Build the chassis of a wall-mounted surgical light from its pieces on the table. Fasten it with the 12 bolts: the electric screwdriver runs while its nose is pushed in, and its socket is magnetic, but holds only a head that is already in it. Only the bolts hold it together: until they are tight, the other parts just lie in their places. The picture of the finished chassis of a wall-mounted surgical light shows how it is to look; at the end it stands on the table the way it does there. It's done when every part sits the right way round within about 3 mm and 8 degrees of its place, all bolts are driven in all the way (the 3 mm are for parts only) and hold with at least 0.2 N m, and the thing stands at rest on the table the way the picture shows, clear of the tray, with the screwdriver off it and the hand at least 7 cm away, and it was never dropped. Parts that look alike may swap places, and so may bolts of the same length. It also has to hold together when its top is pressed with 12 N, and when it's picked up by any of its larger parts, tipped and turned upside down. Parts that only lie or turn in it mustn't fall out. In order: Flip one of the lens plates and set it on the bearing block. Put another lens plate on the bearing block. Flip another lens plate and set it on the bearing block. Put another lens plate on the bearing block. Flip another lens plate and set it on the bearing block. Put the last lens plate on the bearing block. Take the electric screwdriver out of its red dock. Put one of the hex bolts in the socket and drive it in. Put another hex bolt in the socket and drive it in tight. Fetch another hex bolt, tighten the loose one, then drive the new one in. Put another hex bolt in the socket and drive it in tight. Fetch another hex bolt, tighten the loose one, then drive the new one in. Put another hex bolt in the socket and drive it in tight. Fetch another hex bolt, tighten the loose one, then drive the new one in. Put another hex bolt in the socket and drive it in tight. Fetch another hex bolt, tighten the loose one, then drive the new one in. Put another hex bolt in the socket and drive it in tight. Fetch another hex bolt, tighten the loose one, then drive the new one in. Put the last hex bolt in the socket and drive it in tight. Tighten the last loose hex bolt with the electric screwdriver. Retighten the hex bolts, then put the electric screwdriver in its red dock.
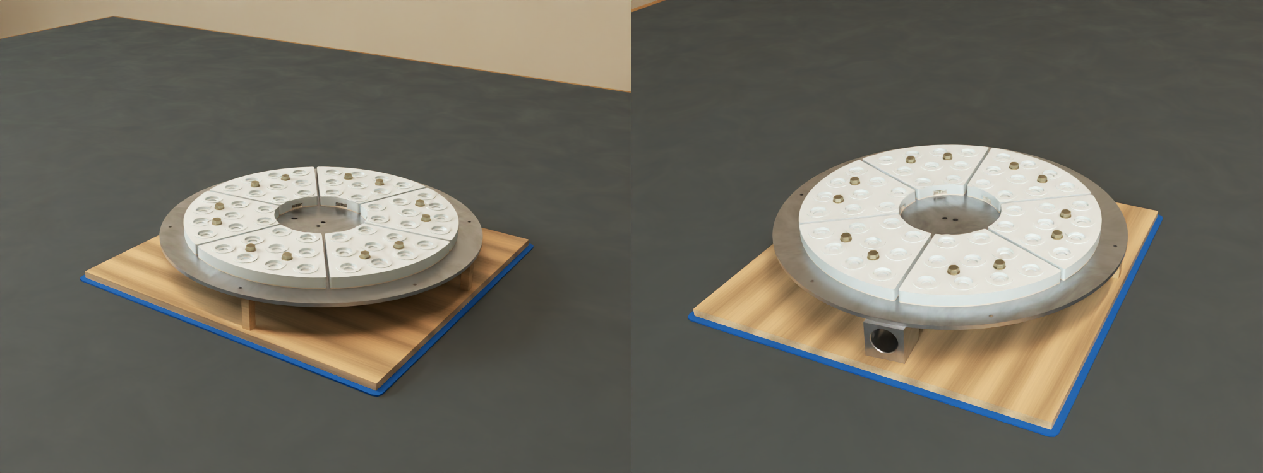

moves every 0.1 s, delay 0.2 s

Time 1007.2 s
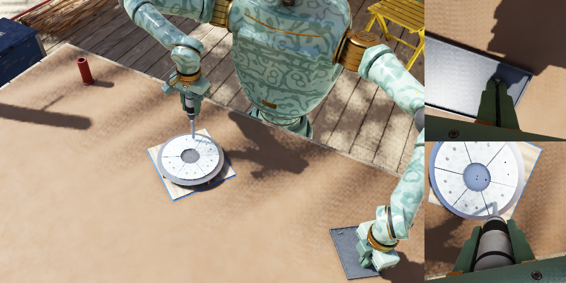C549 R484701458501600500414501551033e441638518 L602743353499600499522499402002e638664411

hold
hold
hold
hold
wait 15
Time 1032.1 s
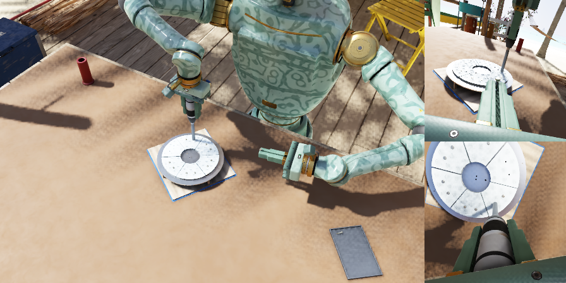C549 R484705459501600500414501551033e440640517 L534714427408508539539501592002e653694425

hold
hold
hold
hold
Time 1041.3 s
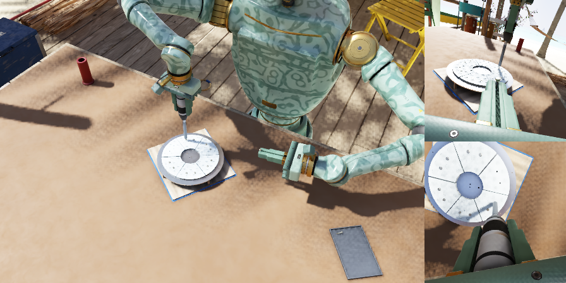C549 R477701458501600500414501551033e439639521 L534713427408508539539501592002e653694425

R500503501
R501502501
R501503501
R500504500500500500500
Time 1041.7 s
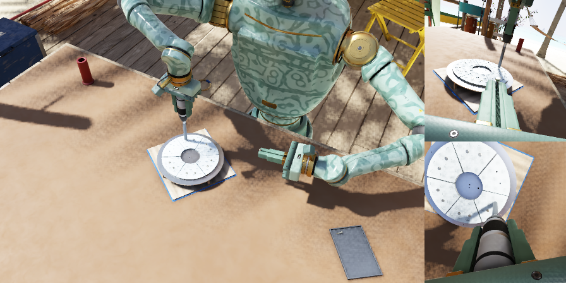C549 R477703458501600500414501551033e439640520 L534713427408508539539501592002e653694425

hold
R500503501
R501503501
hold
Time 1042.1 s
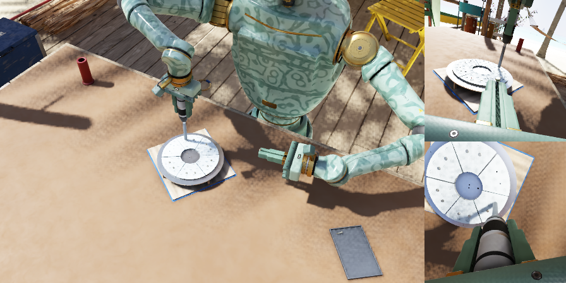C549 R477703458501600500414501551033e439640520 L534713427408508539539501592002e653694425

R500503501
hold
R500503501
hold
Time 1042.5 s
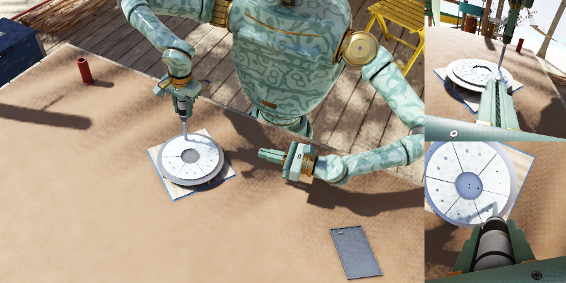C549 R477704458501600500414501551033e439641520 L534714427408508539539501592002e653694425

R500503500
R500503500
R500504501
R500504501
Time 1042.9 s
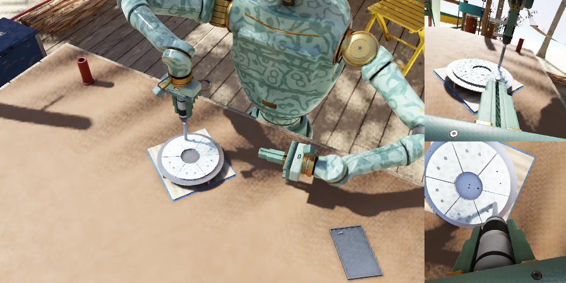C549 R477704458501600499414501551033e438641520 L534713427408508539539501592002e653694425

R500504501
hold
R500504501
R500505500
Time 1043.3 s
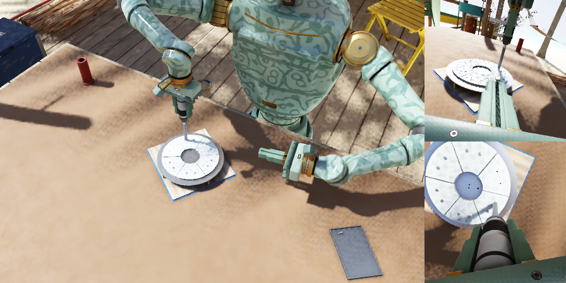C549 R477704458501600499414501551033e438641520 L534713427408508539539501592002e653694425

hold
hold
hold
hold
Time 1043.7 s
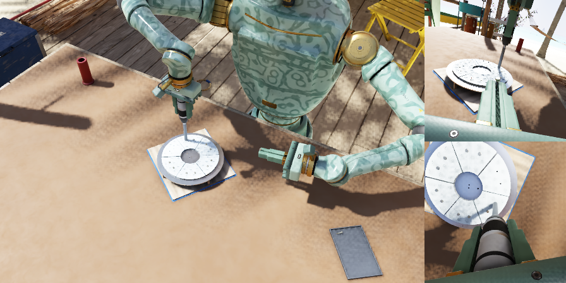C549 R477704458501600500414501551033e439641520 L534713427408508539539501592002e653694425

hold
hold
hold
hold
